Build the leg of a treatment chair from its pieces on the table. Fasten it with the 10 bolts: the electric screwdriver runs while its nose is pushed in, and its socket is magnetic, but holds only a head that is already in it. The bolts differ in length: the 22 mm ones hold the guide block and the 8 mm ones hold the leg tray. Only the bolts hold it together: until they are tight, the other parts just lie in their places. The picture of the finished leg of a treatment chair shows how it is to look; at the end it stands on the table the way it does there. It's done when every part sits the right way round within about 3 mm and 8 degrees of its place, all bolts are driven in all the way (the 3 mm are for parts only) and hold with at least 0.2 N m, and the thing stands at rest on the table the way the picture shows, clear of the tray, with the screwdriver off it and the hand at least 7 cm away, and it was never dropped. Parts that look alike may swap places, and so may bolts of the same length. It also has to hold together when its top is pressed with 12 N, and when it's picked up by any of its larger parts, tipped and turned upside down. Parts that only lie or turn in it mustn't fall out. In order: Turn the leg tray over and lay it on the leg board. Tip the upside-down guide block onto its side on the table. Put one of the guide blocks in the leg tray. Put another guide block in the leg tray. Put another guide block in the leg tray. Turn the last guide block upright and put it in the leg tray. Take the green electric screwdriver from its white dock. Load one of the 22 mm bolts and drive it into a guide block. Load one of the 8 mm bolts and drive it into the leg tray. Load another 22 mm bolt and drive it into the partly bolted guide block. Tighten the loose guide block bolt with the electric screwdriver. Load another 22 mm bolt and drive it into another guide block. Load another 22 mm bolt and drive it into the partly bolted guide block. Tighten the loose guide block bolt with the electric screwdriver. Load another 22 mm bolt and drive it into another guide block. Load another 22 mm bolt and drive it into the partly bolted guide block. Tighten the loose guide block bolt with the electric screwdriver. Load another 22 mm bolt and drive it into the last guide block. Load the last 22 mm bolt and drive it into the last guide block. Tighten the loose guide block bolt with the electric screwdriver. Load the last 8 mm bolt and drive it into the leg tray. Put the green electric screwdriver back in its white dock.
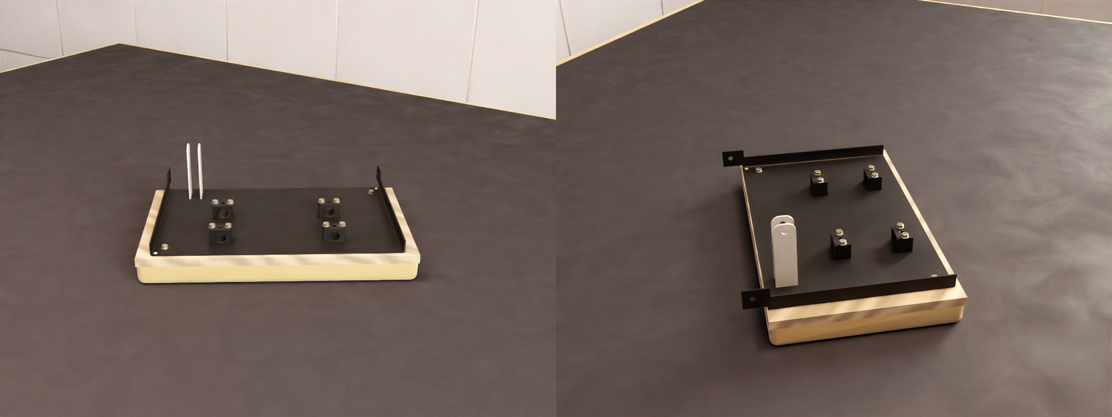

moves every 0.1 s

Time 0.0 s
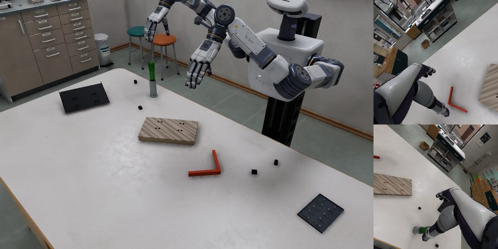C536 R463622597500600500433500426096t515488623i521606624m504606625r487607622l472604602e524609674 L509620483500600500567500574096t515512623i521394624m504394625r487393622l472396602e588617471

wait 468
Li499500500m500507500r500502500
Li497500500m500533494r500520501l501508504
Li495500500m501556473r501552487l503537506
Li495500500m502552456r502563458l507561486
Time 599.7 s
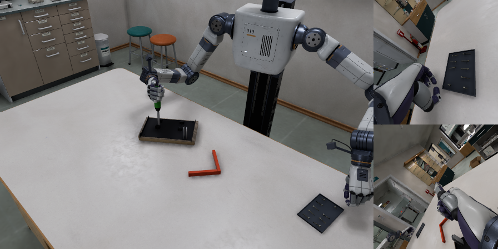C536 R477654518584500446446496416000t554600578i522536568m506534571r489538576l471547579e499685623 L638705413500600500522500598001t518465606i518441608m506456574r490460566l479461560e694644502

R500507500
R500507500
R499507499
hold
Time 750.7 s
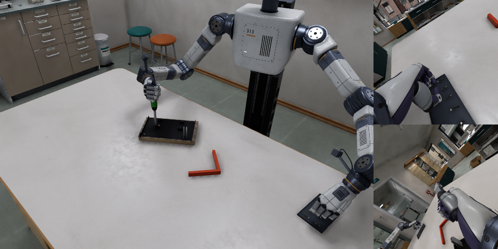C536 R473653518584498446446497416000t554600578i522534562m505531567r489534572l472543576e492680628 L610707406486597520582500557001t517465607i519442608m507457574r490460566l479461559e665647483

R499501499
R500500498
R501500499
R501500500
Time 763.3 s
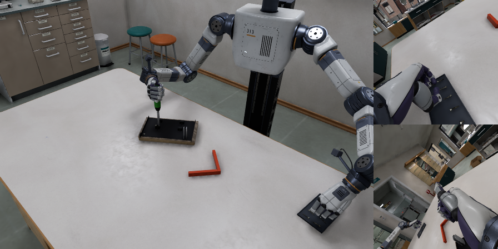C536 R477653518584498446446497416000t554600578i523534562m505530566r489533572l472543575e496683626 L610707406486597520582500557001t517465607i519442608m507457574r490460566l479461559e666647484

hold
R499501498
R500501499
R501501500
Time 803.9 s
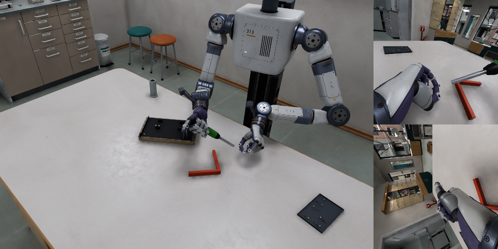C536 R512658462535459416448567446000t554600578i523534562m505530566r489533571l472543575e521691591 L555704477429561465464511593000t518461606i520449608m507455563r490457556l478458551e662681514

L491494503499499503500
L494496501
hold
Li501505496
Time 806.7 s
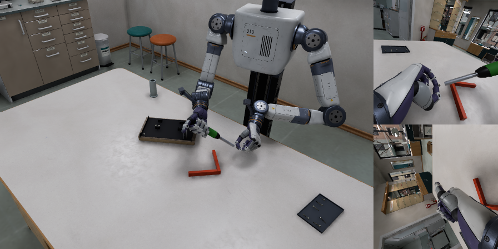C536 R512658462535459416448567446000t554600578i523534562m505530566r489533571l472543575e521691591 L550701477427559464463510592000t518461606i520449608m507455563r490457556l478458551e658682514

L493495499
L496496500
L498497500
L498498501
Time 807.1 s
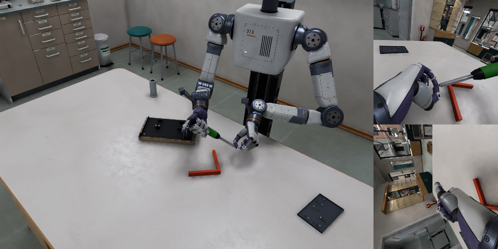C536 R512658462535459416448567446000t554600578i523534562m505530566r489533571l472543575e521691591 L548699477427559465463510592000t518461606i520449608m507455563r490457556l478458551e656683514

L499499501500501500500
L499500502499502499500
L499499501497504499500e503495494
L500499500495506498500
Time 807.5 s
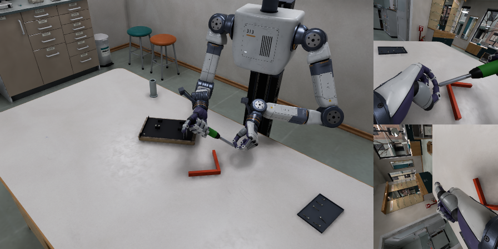C536 R512658462535459416448567446000t554600578i523534562m505530566r489533571l472543575e521691591 L547699477427559466465511593000t518461606i520449608m507455563r490457556l478458551e656682513

L501499498494507497500
L500500498495508497500
L500499498495507497500i500505497
hold
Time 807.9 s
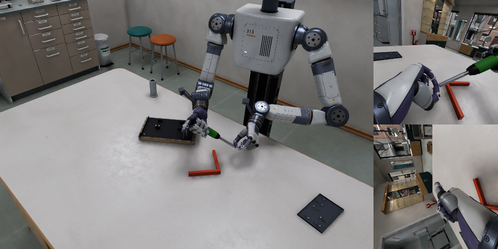C536 R512658462535459416448567446000t554600578i523534562m505530566r489533571l472543575e521691591 L547699476426559468474518595000t519461606i520449608m507455563r490457556l478458551e659679510

hold
L501500500
L501501500
L503502500
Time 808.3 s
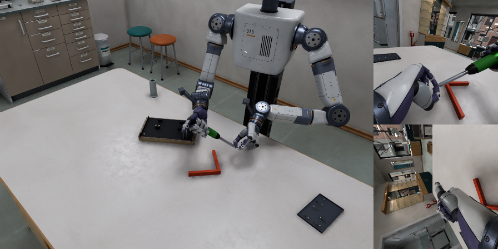C536 R512658462535459416448567446000t554600578i523534562m505530566r489533571l472543575e521691591 L548699476426559469476520595000t519461607i519449608m507455563r490457556l478458551e660679510

L504503500
L505503500
L504503500
hold
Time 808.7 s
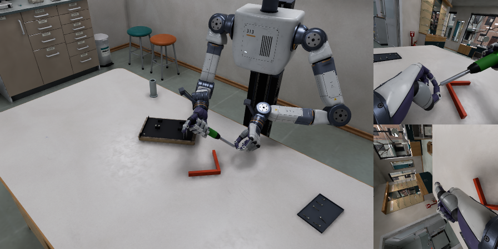C536 R512658462535459416448567446000t554600578i523534562m505530566r489533571l472543575e521691591 L549700476426559469476520595000t519461607i519449608m507455563r490457556l478458551e661679510

hold
hold
hold
Lt499496498
hold
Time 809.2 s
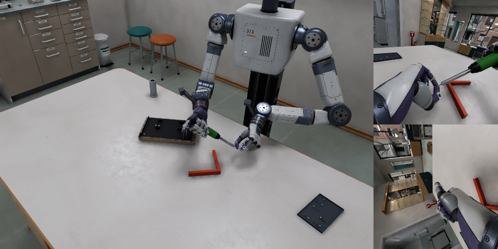C536 R512658462535459416448567446000t554600578i523534562m505530566r489533571l472543575e521691591 L549700476426559469476520595000t519461607i519449608m507455563r490457556l478458551e661679510

hold
L500501500t500498499i501503498
Lt501500500i500501500
Lt500502500i499498500
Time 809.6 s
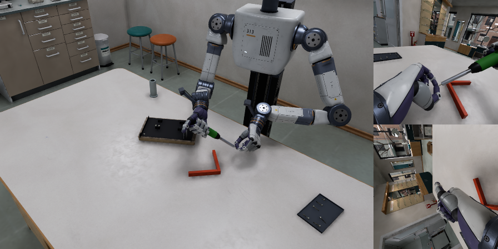C536 R512658462535459416448567446000t554600578i523534562m505530566r489533571l472543575e521691591 L549700476426559469476520595000t519462607i519449608m507455563r490457556l478458551e661679510

Lt500504500i499496500
Lt500509501i499489500m500500502r500501502l500500501
Lt499508501i499491500m500502504r500503503l501502503
Lt498503500m500502507r500502506l501502506
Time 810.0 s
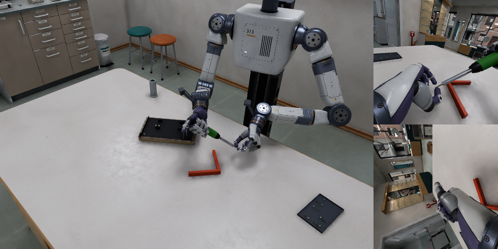C536 R512658462535459416448567446000t554600578i523534562m505530566r489533571l472543575e521691591 L549700476426559469476520595004t519467607i518442608m507455564r490458557l478459552e661679510

Lm500502508r500500505l500501503
Lt499498499m499500506r500500504l500500502
L501500501m499499504l500500502
Lm500500502r500500502
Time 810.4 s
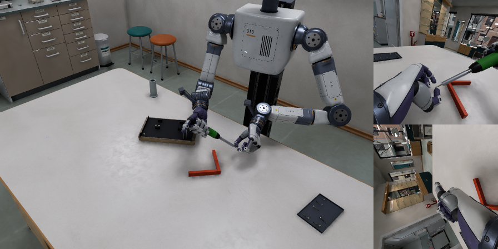C536 R512658462535459416448567446000t554600578i523534562m505530566r489533571l472543575e521691591 L549700476426559469476520595006t518468607i518438608m506457572r490459563l478460556e661679510

Lm500500502r500500502
Lr500500502l500500502
hold
Lr500501501
Ll501500501
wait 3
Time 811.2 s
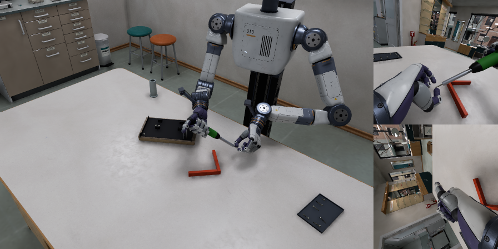C536 R512658462535459416448567446000t554600578i523534562m505530566r489533571l472543575e521691591 L549700476426559469476520595006t518468606i518438608m506457574r490460566l479461560e662679510

hold
hold
hold
hold
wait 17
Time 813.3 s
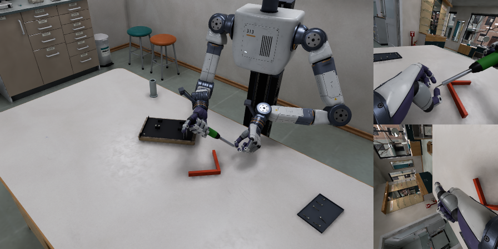C536 R512658462535459416448567446000t554600578i523534562m505530566r489533571l472543575e521691591 L549700476426559469476520595006t518468606i518438608m506457574r490460566l479461560e662679510

hold
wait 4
R499498500 L501499500
R496495500e493498499 L504498501
R491491501 L509496502
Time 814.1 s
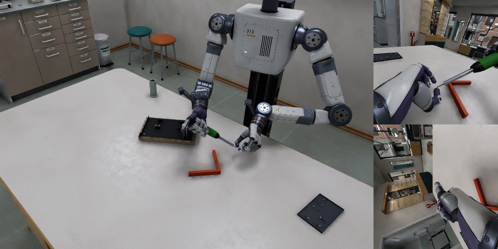C536 R511657462535459416448567446000t554600578i523534562m505530566r489533571l472543575e520691591 L550700476426559469476520595006t518468606i518438608m506457574r490460566l479461560e662679510

R485487503501499501500 L513495503500500499500
R481482510502497503500 L517495497501501494500e514488491
R477475521503495507500 L520497485502502486500
R477471531504493510500 L523499473503503478500t500499499i500502499
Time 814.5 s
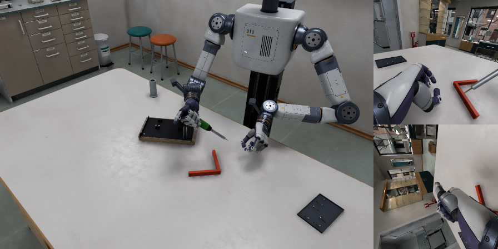C536 R505651465540462416447565446000t554600578i523534562m505530566r489533571l472543575e508688593 L556699475431566470479521595006t518468606i518438608m506457574r490460566l479461560e667675507

R477469538503491512500e435472533 L525501465504504473500t500493497i501507497m500500498r500499498l500500498
R481468541502489513500 L529501461505505471500t501488494i502512494m500500497r500500497
R484468543501488514500 L533500460507507471500t502484492i503514492m500500497r500500497l500500497e510463470
R488469546499487515500 L536498460509508472500t502489495i502509495m500500497r500500497
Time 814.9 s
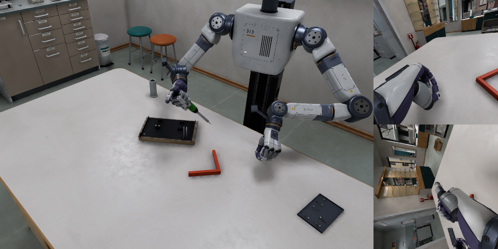C536 R498640481555473421444558441000t554600578i523534562m505530566r489533571l472543575e485676607 L568700461458588479493520598000t518459603i520447603m506457571r490460563l479460558e671663497

R491471548497486516500 L539496461510509474500t499506504i498494505m500500502r500500502l500500502
R495476549495485516500 L539495464512510476500r500500502l500500502
R497483550493484516500e475452554 L541495465513511479500t499506503i499494504m500499504e514463487
R501490550491483516500e497479546 L542495464514513483500i500498501r500500502l500500501
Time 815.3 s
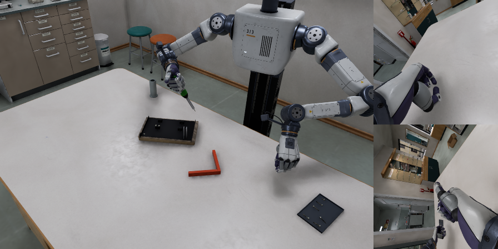C536 R496631503576484437447540425000t554600578i523534562m505530566r489533571l472543575e469657627 L587699445490600500513502599000t517464606i519442608m506457574r490460565l479460559e676648489

R505495550488483517500e518512535 L543495464514516488500
R509501550486482517500 L542496463514518492500
R512507550483482517500 L542498461513520498500
R513512545483483515500 L540499459510522504500
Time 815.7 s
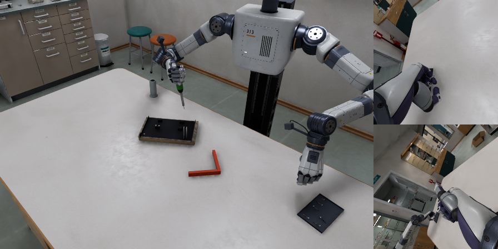C536 R501632523591493458460513409000t554600578i523534562m505530566r489533571l472543575e478663639 L603698431501598519536482592001t517465606i519441608m506456574r490460566l479461559e682638488

R511519536485486512500 L538500456505523511500
R508523524490490508500 L533500456499522515500
R504528512 L529503459495519517500
R501529504498498501500 L521508468493514515500
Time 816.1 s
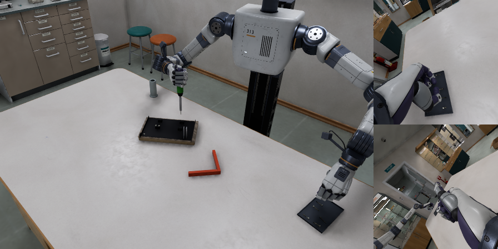C536 R504641531595497469469499405000t554600578i523534562m505530566r489533571l472543575e489673642 L615698415487597519562493578001t517465606i519441608m506456574r490460566l479461560e684637489

R500525501 L513517481494508510500
R499517500 L505522492497504505500
R499508500 L501521498
L500515500
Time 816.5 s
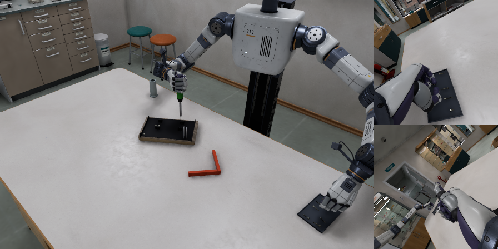C536 R503647531595496470469499405000t554600578i523534562m505530565r489533571l472543575e493676642 L617705411482597517567500575001t517465606i519441608m506456574r490460566l479461560e681642490

hold
R501499500500500502500
L500500500
hold
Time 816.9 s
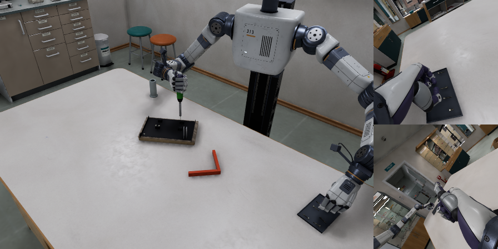C536 R504647531595497470470498405000t554600578i523534562m505530566r489533571l472543575e493676642 L617707411482597517566500575001t517465606i519441608m506456574r490460566l479461560e681643490

hold
hold
hold
hold
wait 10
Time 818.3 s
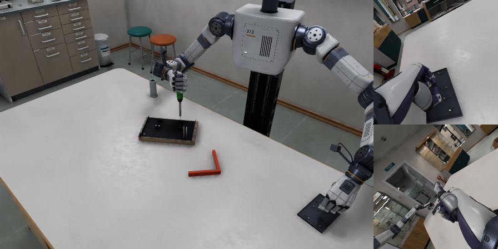C536 R504647531595497470469498405000t554600578i523534562m505530566r489533571l472543575e493676642 L617707411482597517566500575001t517465606i519441608m506456574r490460566l479461560e681643490

hold
hold
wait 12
R500502500
R500503501499500500500
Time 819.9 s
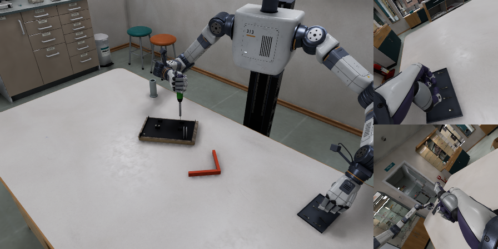C536 R504647531595497470469498405000t554600578i523534562m505530566r489533571l472543575e493676642 L617707411482597517566500575001t517465606i519441608m506456574r490460566l479461560e681643490

R500504500
hold
R500501500
hold
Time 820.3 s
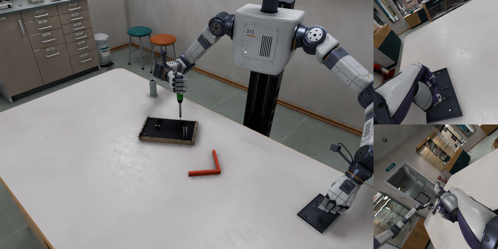C536 R504648531595497470470497405000t554600578i523534562m505530566r489533571l472543575e494677642 L617707411482597517566500575001t517465606i519441608m506456574r490460566l479461560e681643490

hold
hold
hold
R500500500
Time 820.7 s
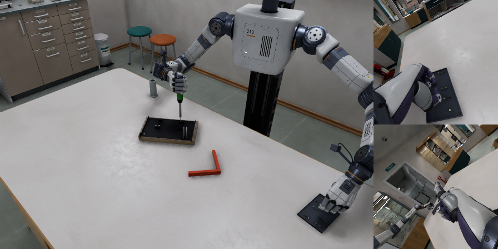C536 R504648531595497470469497405000t554600578i523534562m505530565r489533571l472543575e494677642 L617707411482597517566500575001t517465606i519441608m506456574r490460566l479461560e681643490

hold
hold
hold
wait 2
Re508507494
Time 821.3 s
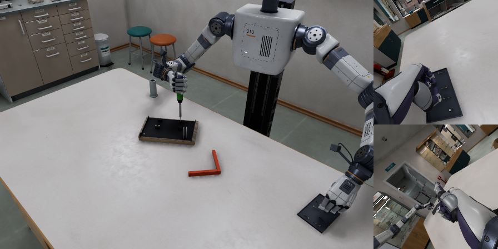C536 R504648531595497470470498405000t554600578i523534562m505530565r489533571l472543575e494677642 L617707411482597517566500575001t517465606i519441608m506456574r490460566l479461560e681643490

hold
hold
hold
hold
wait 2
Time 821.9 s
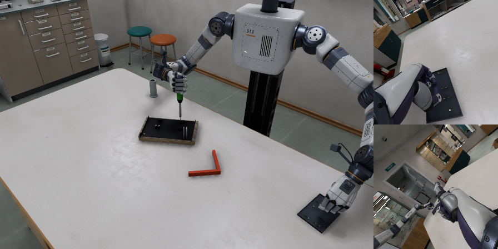C536 R504648531595497470470497405000t554600578i523534562m505530565r489533571l472543575e496679641 L617707411482597517566500575001t517465606i519441608m506456574r490460566l479461560e681643490

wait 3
R500499500
R500498500
hold
R499498499
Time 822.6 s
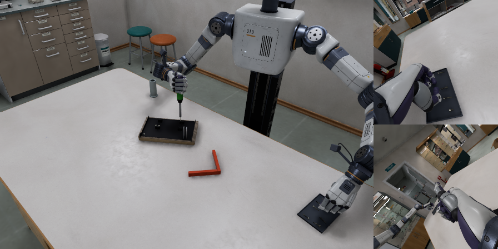C536 R504648531595497470469498405000t554600578i523534562m505530565r489533571l472543575e496679641 L617707411482597517566500575001t517465606i519441608m506456574r490460566l479461560e681643490

hold
R500499499
hold
hold
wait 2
